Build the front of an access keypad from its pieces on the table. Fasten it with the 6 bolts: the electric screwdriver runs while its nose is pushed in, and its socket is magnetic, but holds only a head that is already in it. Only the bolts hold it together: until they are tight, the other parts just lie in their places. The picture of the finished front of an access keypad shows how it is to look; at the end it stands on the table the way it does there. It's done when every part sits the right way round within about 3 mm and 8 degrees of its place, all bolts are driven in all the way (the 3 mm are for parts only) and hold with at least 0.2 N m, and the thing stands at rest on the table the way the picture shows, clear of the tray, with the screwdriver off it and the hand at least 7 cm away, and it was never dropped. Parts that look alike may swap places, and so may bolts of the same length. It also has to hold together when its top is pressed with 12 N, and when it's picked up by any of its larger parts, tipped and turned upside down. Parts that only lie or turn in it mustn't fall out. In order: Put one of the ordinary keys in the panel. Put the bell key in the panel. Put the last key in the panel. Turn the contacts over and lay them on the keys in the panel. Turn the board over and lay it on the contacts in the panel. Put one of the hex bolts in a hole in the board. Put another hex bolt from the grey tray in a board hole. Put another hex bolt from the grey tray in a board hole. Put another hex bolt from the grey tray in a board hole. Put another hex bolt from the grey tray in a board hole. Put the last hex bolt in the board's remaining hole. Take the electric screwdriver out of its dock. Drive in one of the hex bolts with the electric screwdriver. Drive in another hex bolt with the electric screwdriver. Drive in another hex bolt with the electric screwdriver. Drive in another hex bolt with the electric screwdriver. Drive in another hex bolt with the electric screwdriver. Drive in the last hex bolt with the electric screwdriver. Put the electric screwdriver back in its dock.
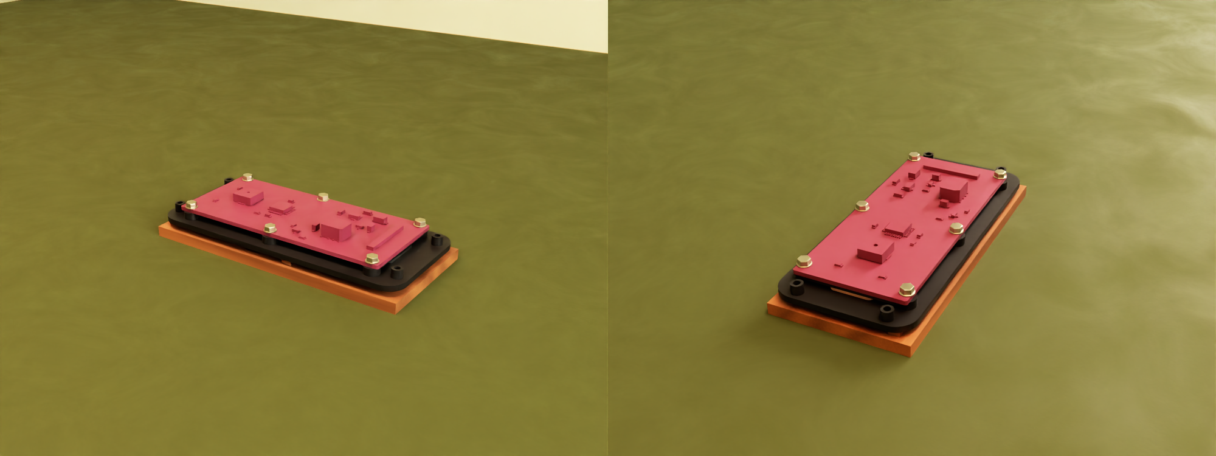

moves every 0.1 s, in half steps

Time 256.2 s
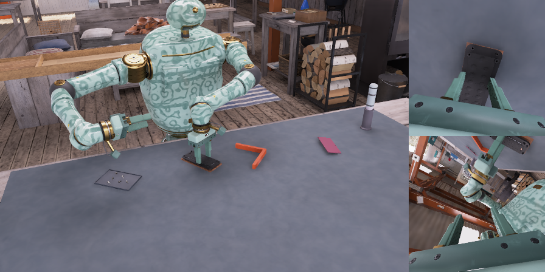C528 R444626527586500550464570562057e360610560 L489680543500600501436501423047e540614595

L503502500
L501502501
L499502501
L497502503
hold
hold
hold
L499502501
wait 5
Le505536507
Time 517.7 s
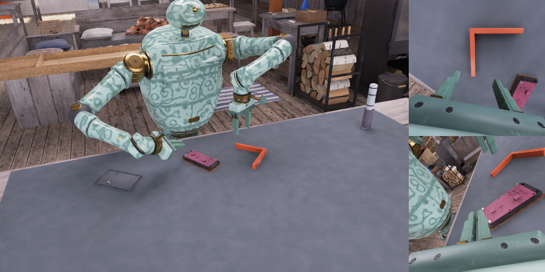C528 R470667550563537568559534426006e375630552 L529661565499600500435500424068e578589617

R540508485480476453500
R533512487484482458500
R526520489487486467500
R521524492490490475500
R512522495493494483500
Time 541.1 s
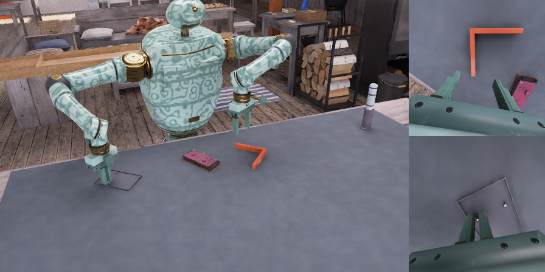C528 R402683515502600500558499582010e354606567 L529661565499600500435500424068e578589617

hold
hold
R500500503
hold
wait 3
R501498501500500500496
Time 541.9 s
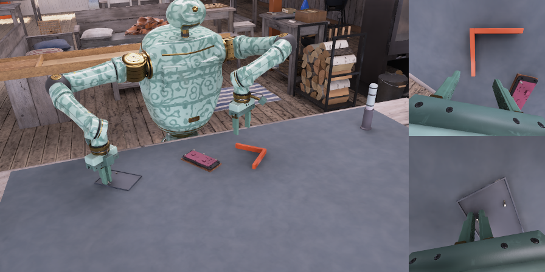C528 R402683515502600500558499582010e354606567 L529661565499600500435500424068e578589617

hold
R500498500500500500497
hold
hold
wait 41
R499492501
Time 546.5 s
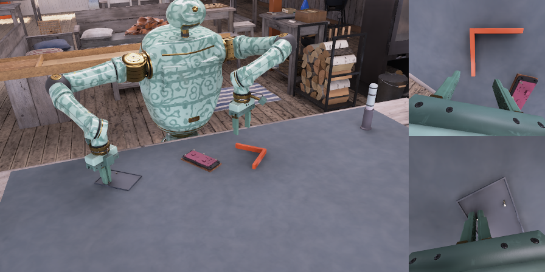C528 R402683515502600500558499582006e354606567 L529661565499600500435500424068e578589617

R500480503
R501458501
R501434501
R500416500500500500500
R501410501
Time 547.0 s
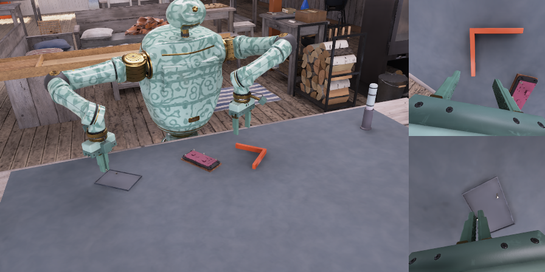C528 R402668515502600499558500582006e353604569 L529661565499600500435500424068e578589617

R500422503
R499446501
R499470499
hold
R500496500
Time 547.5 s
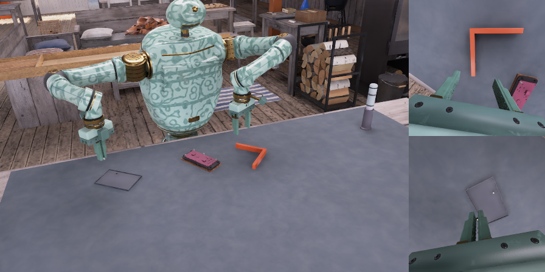C528 R402658515502600500558499582006e353603570 L529661565499600500435500424068e578589617

hold
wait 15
R501500501500496500500
R507500501500488500500
R514502499500478500500
R521502497501470499500
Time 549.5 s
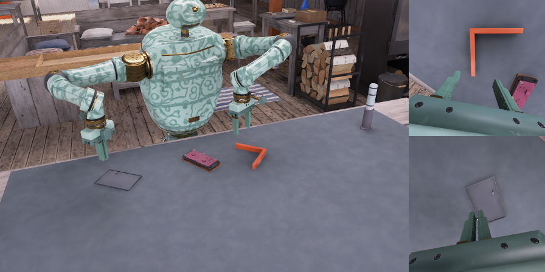C528 R404658515502600500548499588006e353603569 L529661565499600500435500424068e578589617

R528504496500460497500
R534504495500448497500
R538504496500440497500
R544504496500432497500
R549506496499424499500
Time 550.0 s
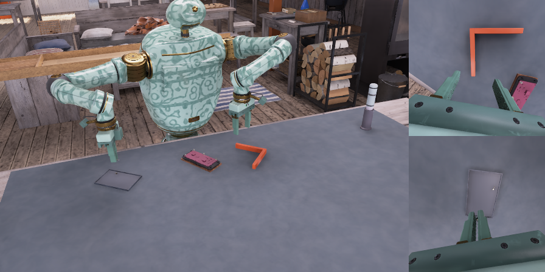C528 R414659514503600502496498600006e357605563 L529661565499600500435500424068e578589617

R554506497499418499500e528504466
R558504498500410497500
R559502500498406496500
R562504502498402496500
R565502502497398497500
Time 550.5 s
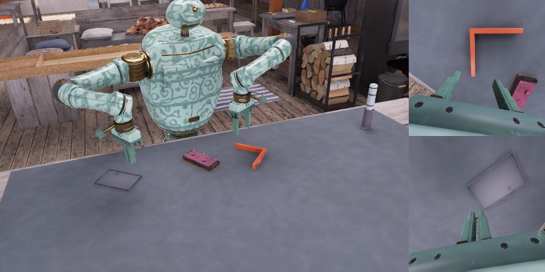C528 R430661515503600504422500562006e366607554 L529661565499600500435500424068e578589617

R567500506497396497500
R566500508497396497500
R564500509497396497500
R561500509497398497500
R560498511497400497500
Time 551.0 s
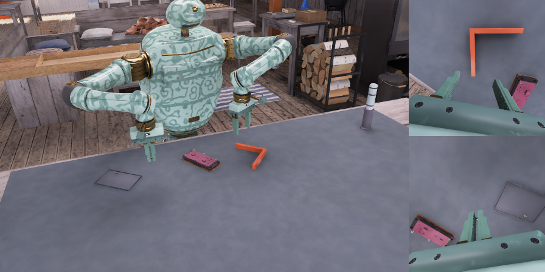C528 R446661517501600503404502472006e378608545 L529661565499600500435500424068e578589617

R559498512496406499500
R555498514496408499500
R549496514497414500500
R545496513499422499500e537502482
R539498513500430500500
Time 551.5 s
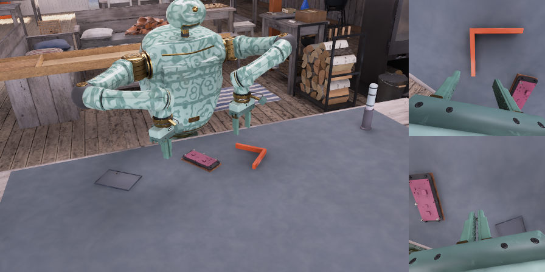C528 R459661520500600500452500412006e389607539 L529661565499600500435500424068e578589617

R535498512499438501500
R530496511497446500500
R525496511499456499500
R519498509500468500500e517504496
R512500505500478500500
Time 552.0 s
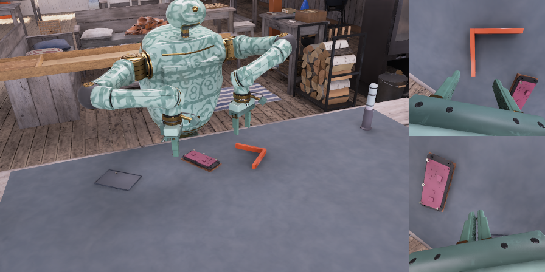C528 R466660522499600499491499400006e395606537 L529661565499600500435500424068e578589617

R506500503500488500500
hold
hold
hold
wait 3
R499498501500498500500
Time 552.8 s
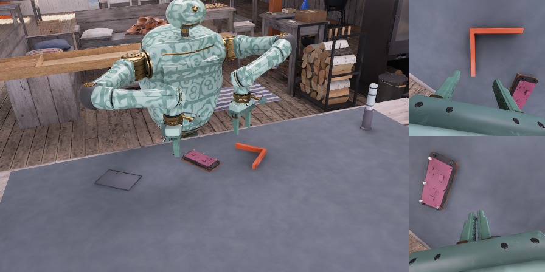C528 R466661522499600499495499400006e396606537 L529661565499600500435500424068e578589617

hold
hold
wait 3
R503500503
R506502505505494494500
R512504508513486485500
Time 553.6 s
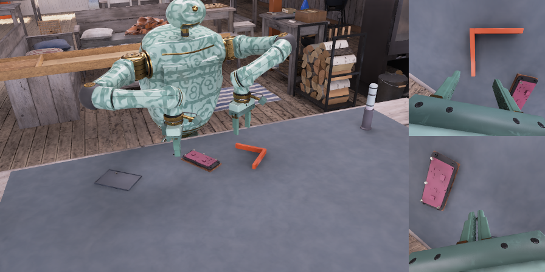C528 R467661523501600500498500400006e396607537 L529661565499600500435500424068e578589617

R522508514526478475500
R531512520532470464500
R535512524533464457500
R534512525534464453500
R534510525531466450500
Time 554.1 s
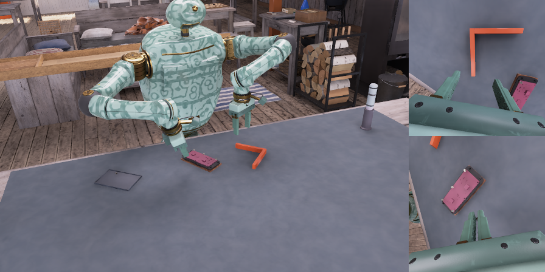C528 R474664528527591531529523407006e394615539 L529661565499600500435500424068e578589617

R535508524530468446500
R535508524527470443500
R534508522525474442500
R532508521524478443500
R529508518521480444500
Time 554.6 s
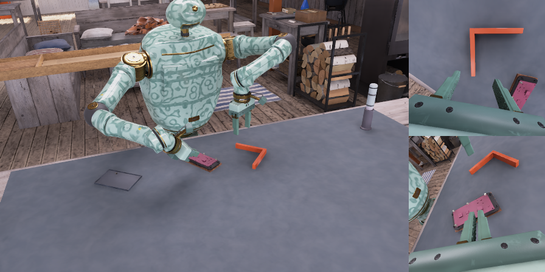C528 R484667533553559561563520425006e396627541 L529661565499600500435500424068e578589617

R524512516517484448500
R521518513513488455500
R518522510511492464500
R513524509508496473500
R507518507505498483500
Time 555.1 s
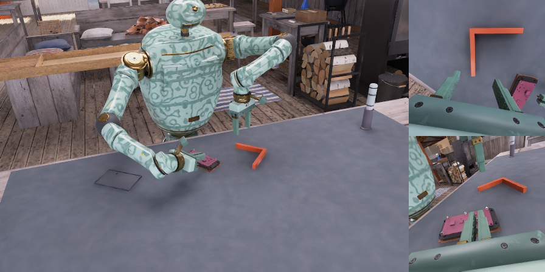C528 R489672536563528572575503434006e403639544 L529661565499600500435500424068e578589617

R503512505502498491500
hold
hold
R500500500500500500500
hold
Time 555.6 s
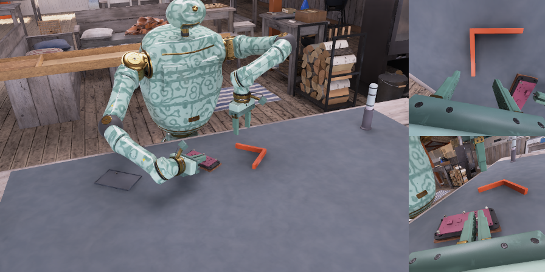C528 R490674537563525573575500434006e405640544 L529661565499600500435500424068e578589617

hold
hold
R499498501
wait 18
R504498498
R509496492
R516498485
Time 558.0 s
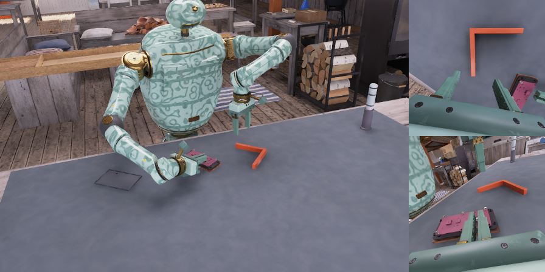C528 R491674536563525573575501434006e406640544 L529661565499600500435500424068e578589617

R523500480
R519504485
R510510495
R501508501
hold
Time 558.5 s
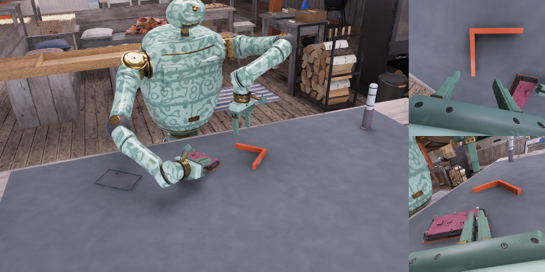C528 R494675533563525573576501434006e412640543 L529661565499600500435500424068e578589617

hold
hold
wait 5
R500502500
R499502499
R499502499
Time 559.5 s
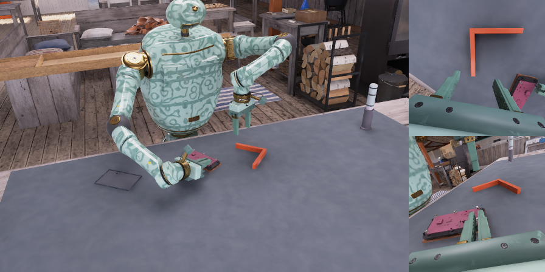C528 R494676533563525573575501434006e413640543 L529661565499600500435500424068e578589617

R500502500
hold
R500502500
R500502500
R499502501
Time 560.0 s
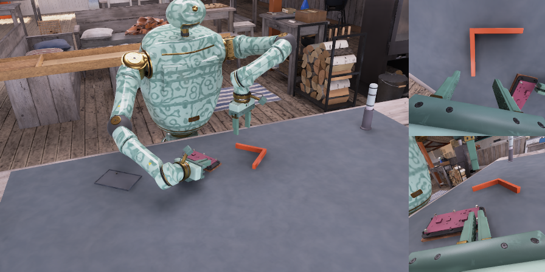C528 R494677533563525573576501434006e413640543 L529661565499600500435500424068e578589617

R500502503
R499502501
R500502500
R500502500
hold
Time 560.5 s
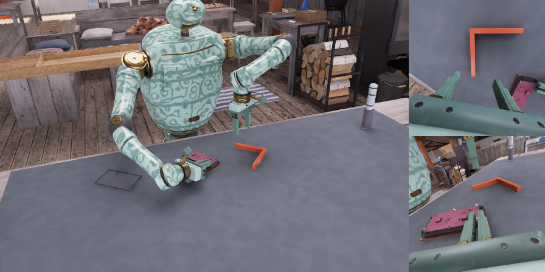C528 R494678533563525573575501434006e414641543 L529661565499600500435500424068e578589617

R500500503
R500502503
hold
hold
hold
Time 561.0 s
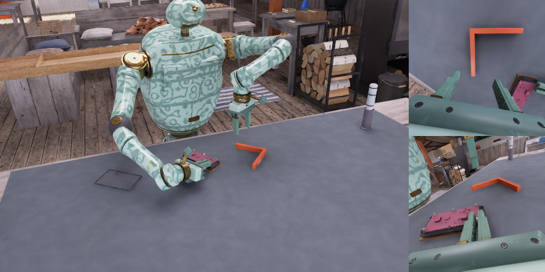C528 R494678533564525573575500434006e414641543 L529661565499600500435500424068e578589617

hold
hold
hold
hold
hold
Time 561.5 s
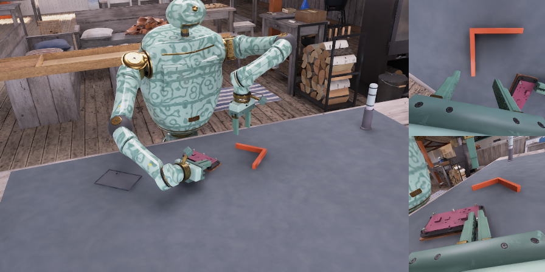C528 R494678533564525573575500434006e414641543 L529661565499600500435500424068e578589617

hold
hold
hold
hold
hold
